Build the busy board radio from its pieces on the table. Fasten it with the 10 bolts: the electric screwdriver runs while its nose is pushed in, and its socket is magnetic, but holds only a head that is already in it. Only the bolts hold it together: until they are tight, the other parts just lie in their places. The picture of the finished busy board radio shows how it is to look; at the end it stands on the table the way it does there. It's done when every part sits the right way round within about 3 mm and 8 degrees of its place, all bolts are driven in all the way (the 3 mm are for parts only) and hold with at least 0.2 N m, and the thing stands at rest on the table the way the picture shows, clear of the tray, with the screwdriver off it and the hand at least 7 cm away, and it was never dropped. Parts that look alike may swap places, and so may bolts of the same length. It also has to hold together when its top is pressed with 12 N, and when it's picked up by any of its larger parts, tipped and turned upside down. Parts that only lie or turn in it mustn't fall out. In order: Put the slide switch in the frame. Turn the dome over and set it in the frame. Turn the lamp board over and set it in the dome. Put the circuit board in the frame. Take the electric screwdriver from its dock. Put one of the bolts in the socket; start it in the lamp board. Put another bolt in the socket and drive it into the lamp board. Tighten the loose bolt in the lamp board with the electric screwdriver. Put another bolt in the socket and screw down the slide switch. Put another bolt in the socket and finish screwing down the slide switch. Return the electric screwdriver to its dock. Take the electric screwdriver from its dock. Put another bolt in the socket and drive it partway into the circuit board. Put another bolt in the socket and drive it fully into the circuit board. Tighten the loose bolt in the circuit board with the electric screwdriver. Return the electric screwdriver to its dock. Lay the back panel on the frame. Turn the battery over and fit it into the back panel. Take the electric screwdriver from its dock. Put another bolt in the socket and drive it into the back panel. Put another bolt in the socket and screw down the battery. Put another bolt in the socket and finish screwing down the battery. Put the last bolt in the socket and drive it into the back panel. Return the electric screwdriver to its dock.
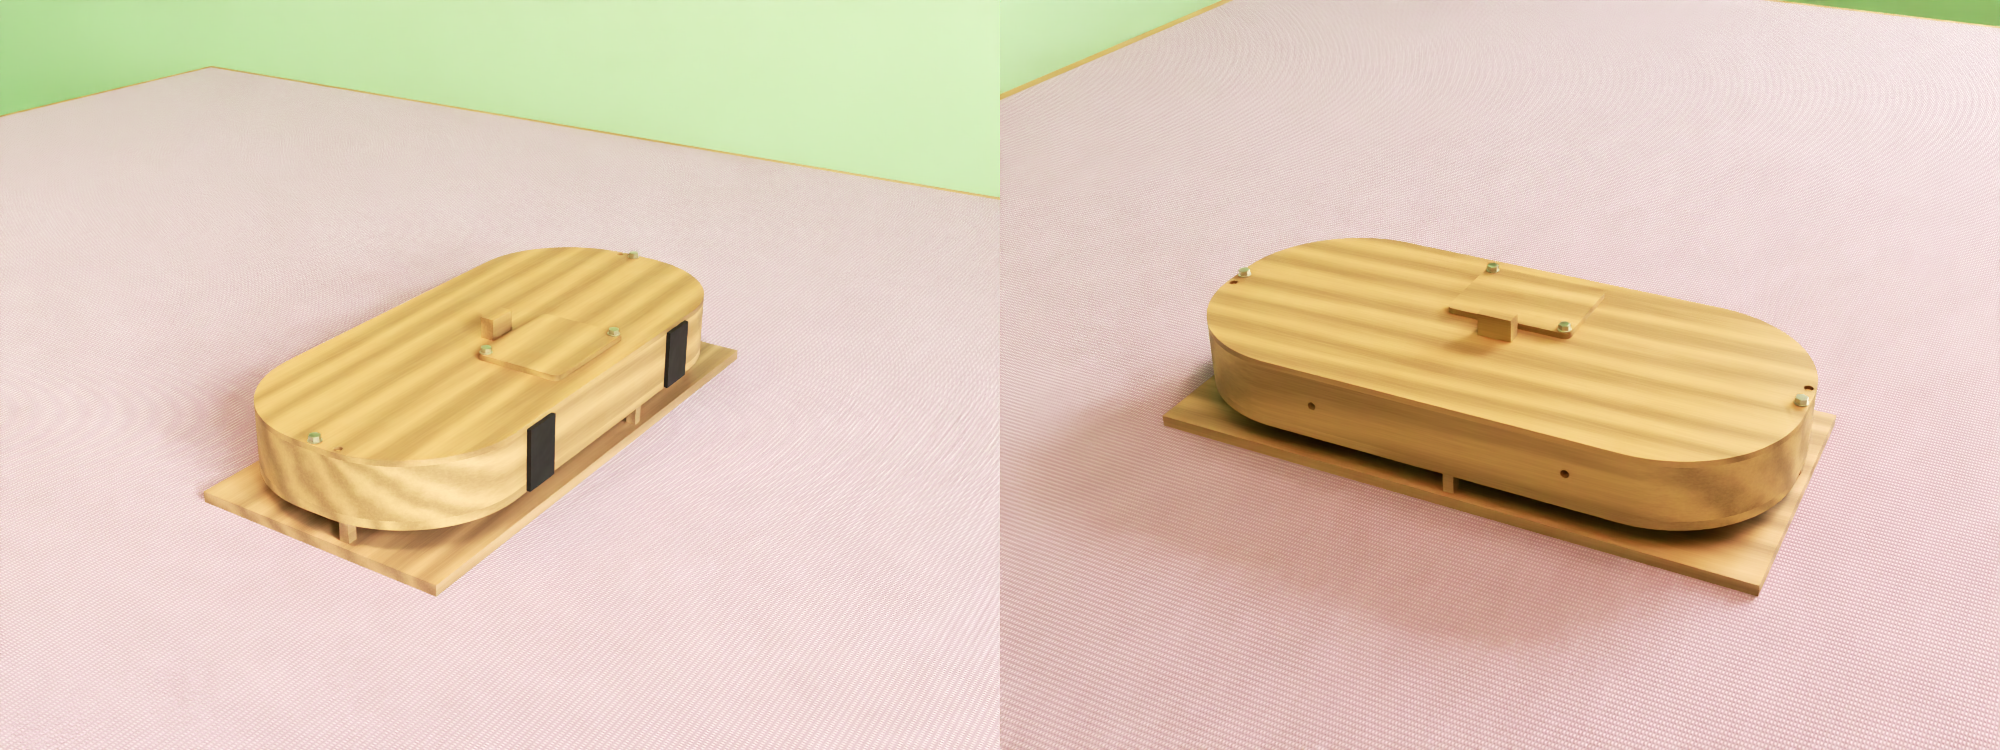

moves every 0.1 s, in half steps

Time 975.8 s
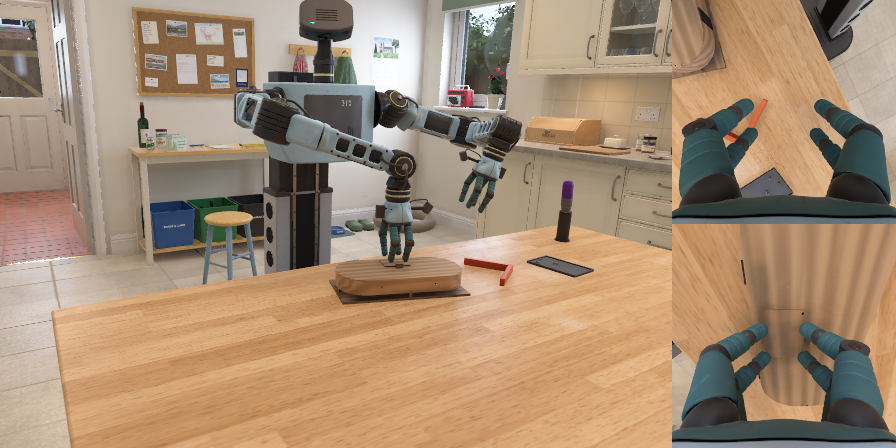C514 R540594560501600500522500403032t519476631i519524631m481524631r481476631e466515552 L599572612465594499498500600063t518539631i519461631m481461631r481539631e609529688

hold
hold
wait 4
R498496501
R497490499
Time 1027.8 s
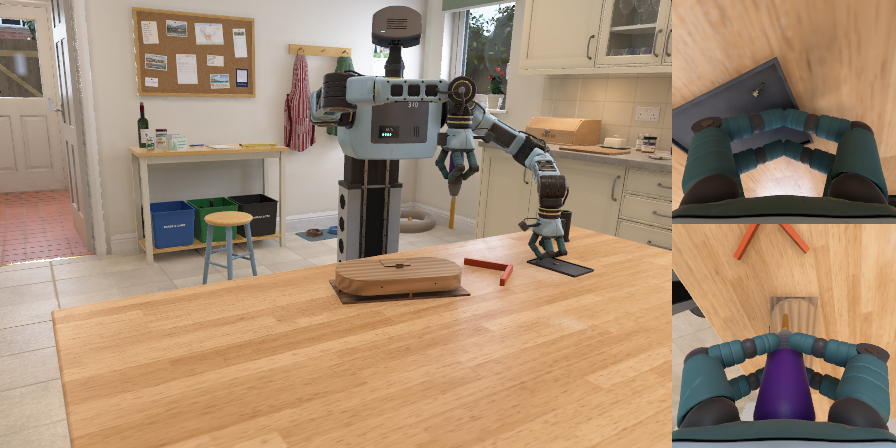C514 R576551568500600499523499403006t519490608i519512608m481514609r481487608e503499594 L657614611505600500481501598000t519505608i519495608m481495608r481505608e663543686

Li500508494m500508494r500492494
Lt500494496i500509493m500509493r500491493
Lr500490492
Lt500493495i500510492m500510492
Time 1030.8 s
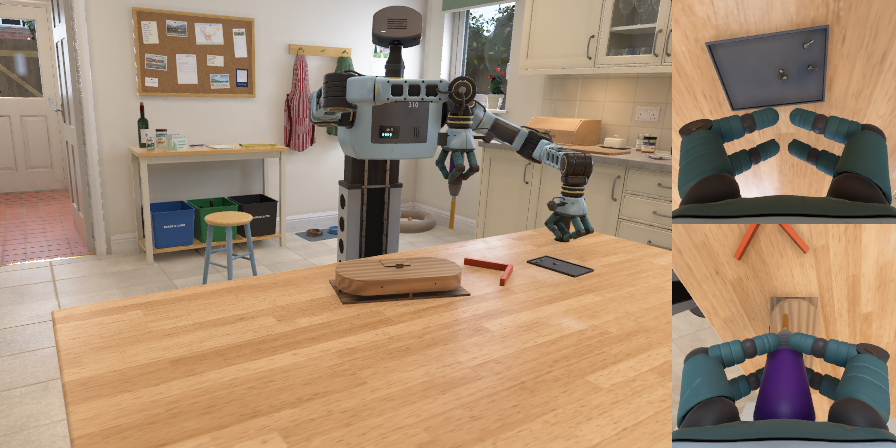C514 R576551568500600499523499403006t519490608i519512608m481514609r481487608e503498594 L669597607501600500449501586009t519512609i519488609m481488609r481512609e665539684

L531460498499472503500
hold
L504490503500494500500
hold
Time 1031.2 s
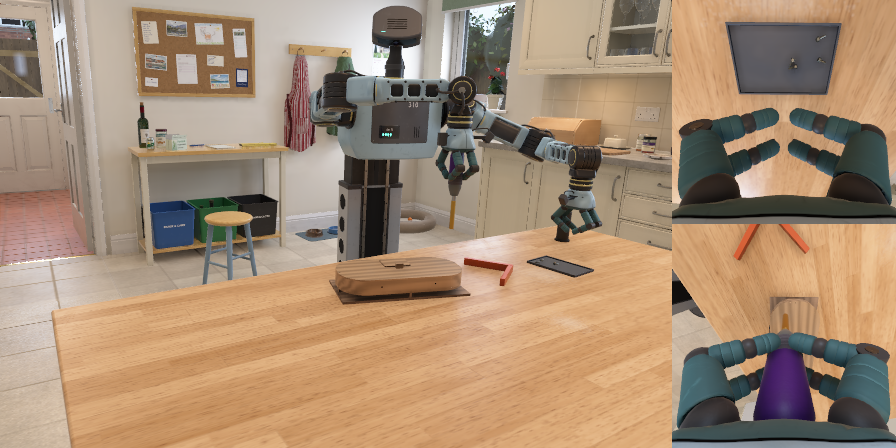C514 R576551568500600499523499403006t519490608i519512608m481514609r481487608e503498594 L672593607500600499441501581009t519512609i519488609m481488609r481512609e666537683

L498498501
hold
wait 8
L495498503500496500500
L490502503500490500500
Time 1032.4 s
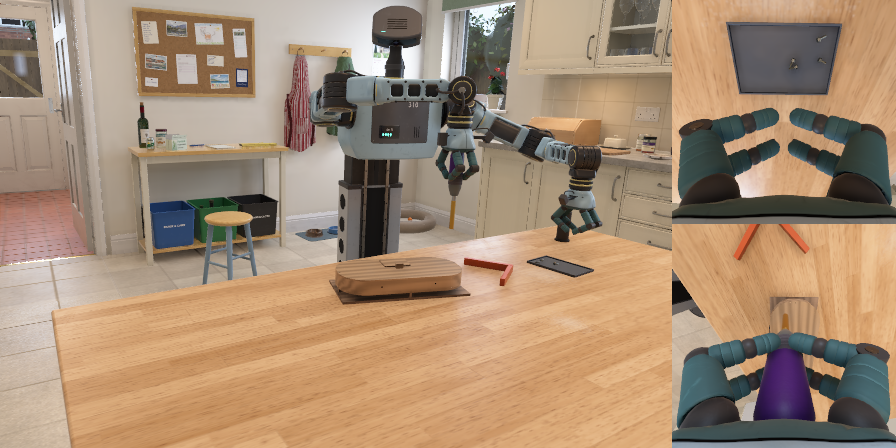C514 R576551568500600499523499403006t519490608i519512608m481514609r481487608e503498594 L672593607500600499441501581009t519512609i519488609m481488609r481512609e666537683

L483510507500478500500
L474520510499460498500
L463530516499440498500
L452536520497422499500
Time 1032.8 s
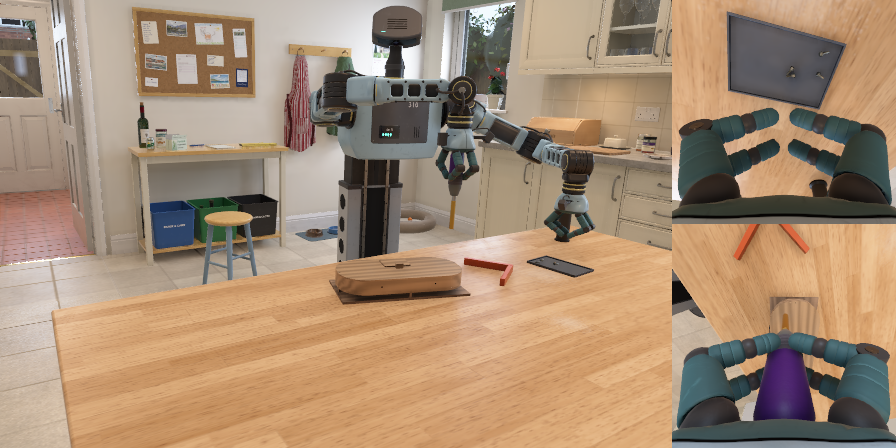C514 R576551568500600499523499403006t519490608i519512608m481514609r481487608e503498594 L668596608501600499426501567009t519512609i519488609m481488609r481512609e665539685

L442542523498408501500
L436544525497402502500e493522520
L434544526497402502500
L442542523497410502500
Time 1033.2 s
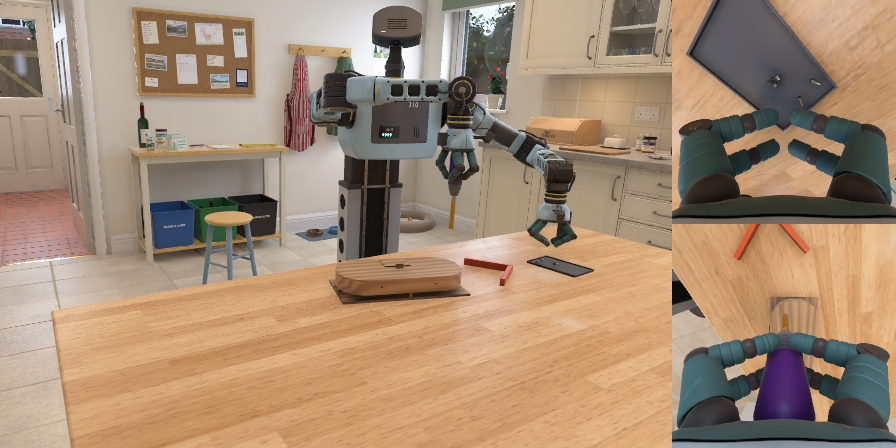C514 R576551568500600499523499403006t519490608i519512608m481514609r481487608e503498594 L657605613501600498401502511009t519512609i519488609m481488609r481512609e664543689

L453536522498424501500
L466528517498446501500
L476516511500464500500
hold
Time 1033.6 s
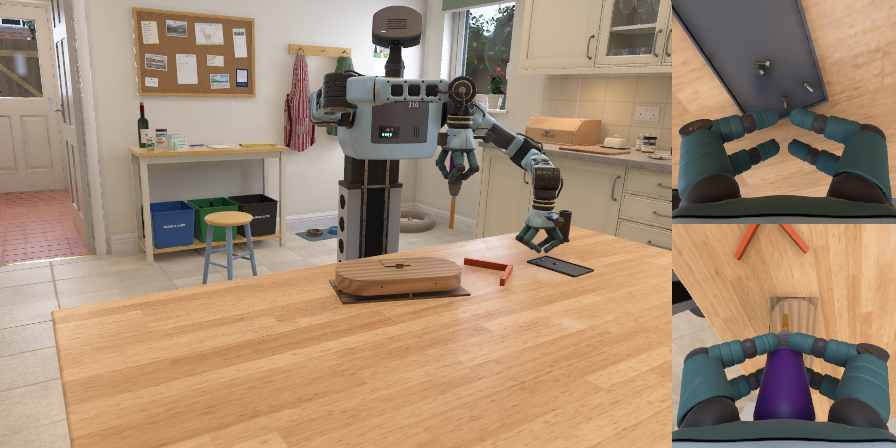C514 R576551568500600499523499403006t519490608i519512608m481514609r481487608e503498594 L651610615502600498402501479009t519512609i519488609m481488609r481512609e663546691

L495502503
hold
hold
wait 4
L498504501498500501500
